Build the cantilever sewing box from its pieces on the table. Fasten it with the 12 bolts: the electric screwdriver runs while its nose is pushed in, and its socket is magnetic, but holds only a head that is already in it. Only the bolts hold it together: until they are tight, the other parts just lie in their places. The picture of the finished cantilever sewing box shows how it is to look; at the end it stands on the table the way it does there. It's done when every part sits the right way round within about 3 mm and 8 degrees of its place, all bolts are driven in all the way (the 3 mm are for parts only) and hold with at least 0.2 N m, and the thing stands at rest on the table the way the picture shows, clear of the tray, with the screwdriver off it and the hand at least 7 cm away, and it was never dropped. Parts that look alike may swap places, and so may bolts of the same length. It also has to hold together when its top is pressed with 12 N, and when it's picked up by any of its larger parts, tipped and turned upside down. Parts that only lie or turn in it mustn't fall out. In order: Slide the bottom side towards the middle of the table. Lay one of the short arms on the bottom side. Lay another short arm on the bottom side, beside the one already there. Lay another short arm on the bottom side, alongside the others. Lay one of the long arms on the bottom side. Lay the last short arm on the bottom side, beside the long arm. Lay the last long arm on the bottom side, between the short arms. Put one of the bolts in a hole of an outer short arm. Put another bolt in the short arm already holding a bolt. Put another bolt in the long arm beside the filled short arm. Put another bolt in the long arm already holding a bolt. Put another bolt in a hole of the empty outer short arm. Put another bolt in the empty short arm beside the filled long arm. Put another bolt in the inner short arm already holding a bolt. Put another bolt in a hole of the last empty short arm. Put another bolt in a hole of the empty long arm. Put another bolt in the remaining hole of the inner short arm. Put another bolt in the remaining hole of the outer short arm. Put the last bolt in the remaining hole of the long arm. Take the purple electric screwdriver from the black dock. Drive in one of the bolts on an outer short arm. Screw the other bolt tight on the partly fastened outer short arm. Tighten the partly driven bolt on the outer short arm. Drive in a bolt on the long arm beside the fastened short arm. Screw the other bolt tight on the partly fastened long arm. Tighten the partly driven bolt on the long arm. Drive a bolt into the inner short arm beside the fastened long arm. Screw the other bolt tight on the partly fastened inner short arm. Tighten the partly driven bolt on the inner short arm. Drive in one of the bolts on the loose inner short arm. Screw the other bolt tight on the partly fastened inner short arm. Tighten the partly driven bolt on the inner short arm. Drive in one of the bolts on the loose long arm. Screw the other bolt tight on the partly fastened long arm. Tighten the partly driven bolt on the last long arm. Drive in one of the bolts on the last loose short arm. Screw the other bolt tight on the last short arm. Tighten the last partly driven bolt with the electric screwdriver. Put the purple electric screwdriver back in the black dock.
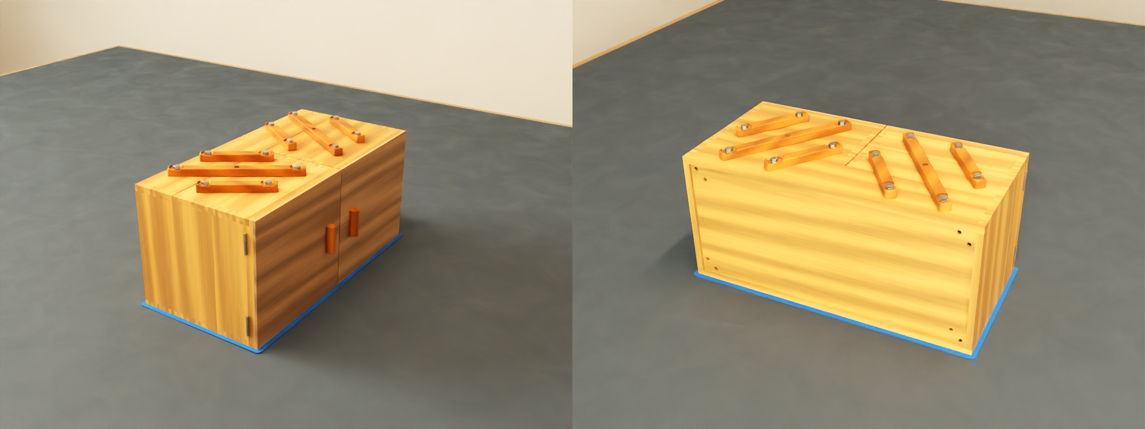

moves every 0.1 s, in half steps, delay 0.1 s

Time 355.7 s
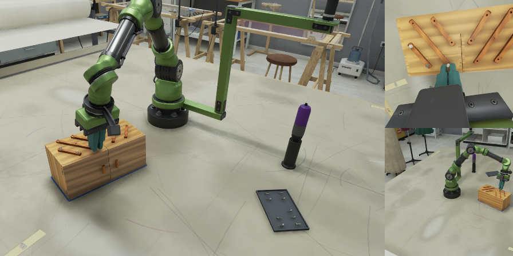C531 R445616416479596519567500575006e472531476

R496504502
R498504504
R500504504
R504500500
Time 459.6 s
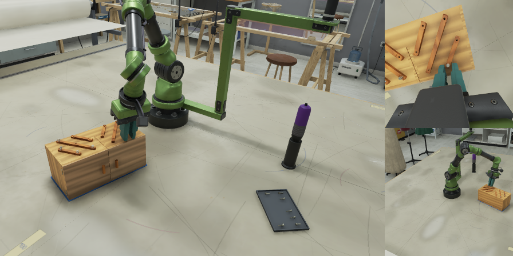C531 R463617434483596522579500561012e462526489

hold
hold
hold
hold
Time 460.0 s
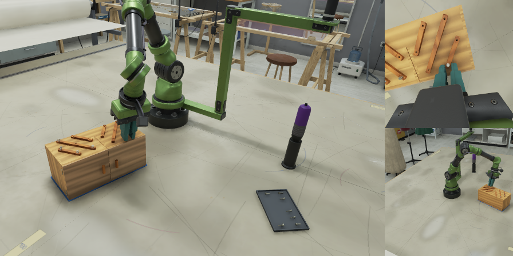C531 R463617434483596522579500561012e462526489

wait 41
R500490500
R500474502500498500500
R506454502500494500500
R518436499500484500500e519484523
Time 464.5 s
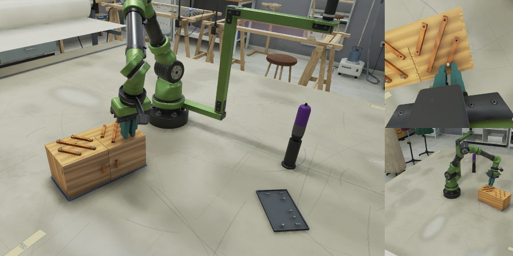C531 R463615434483596522579500562012e463525491

R532444494502472500505
R544474490502462502500
R553500487502456502504
R557512485502454502500
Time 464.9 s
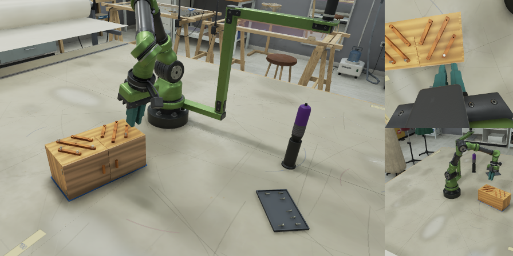C531 R469604433479596519566500575012e468523494

R559516483500452500503
R559520483500452500500
R561524485500454502503
R561524485500454502500
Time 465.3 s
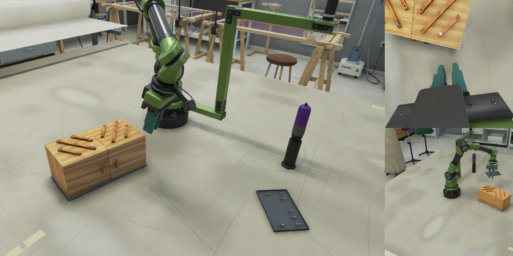C531 R482608429473596511536500593017e470524490

R563522485500454502500e504514470
R565520483500454500500
R565518483500454500503
R563518483500454502500
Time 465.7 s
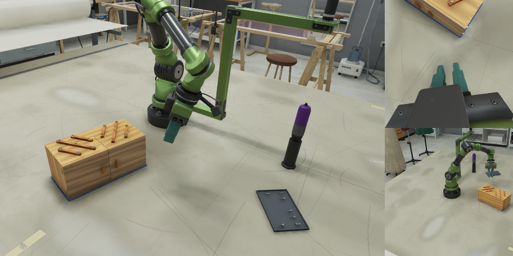C531 R495613426469595501502500600019e472526483

R561520483500454502500
R561520483498454500500
R563522483498454500503
R565522483500454502500
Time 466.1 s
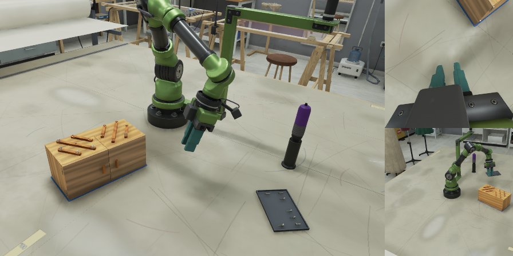C531 R508617422469595490468500595022e476529477

R565522483498454502500e518522467
R567518483498454500500
R567518483500454500503
R567518483498454500500
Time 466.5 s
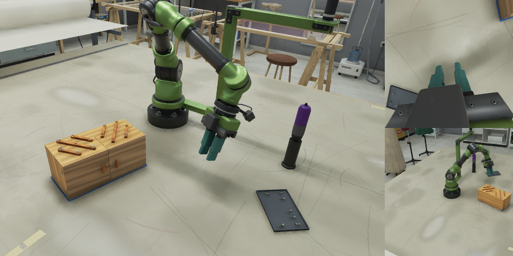C531 R523621419473594479438500579025e480534471

R565520483498454500500
R563520485498454500500
R563518485498454500503
R565516487498452500500e517526475
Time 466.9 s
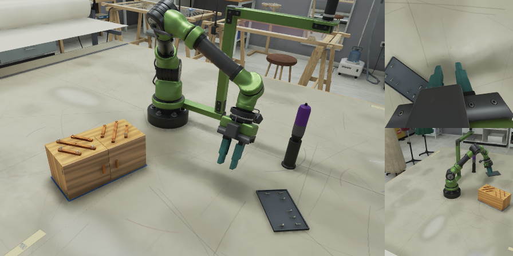C531 R537625415482594471415500553028e486538465

R568518489498452500500
R570518488498454500500
R570520488498454500503
R569522486498454500500
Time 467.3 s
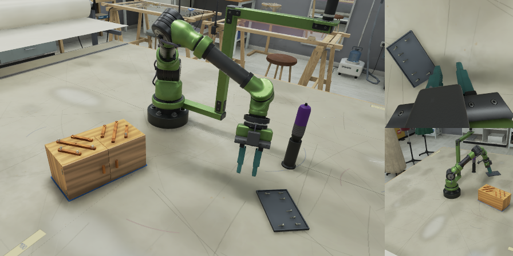C531 R551629413492593465402500521031e490543460

R565528487498456498500
R560540491498460498500
R544546494498470500500
R524544497500482500500e511534479
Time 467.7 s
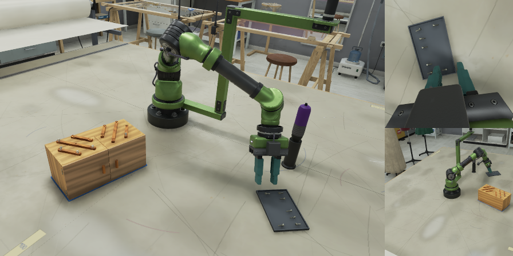C531 R565635410504593463401500489034e496550456

R510530497
R502512500500498498500
R500502500
hold
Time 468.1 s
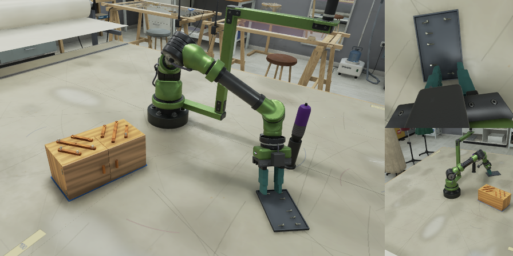C531 R568642410507593464402500480034e497555453

hold
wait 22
R500500500500504500496
R498502500500508500500
R498502500500508500500
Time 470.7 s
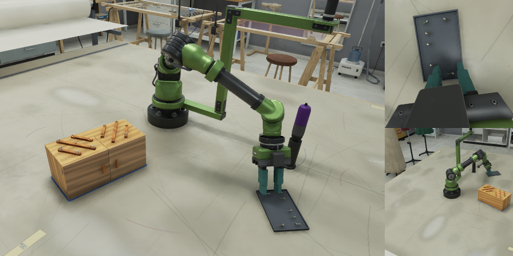C531 R568642410507593463402500482034e497555453

R500502500
R500504500500502500496
hold
R500504500500500500496
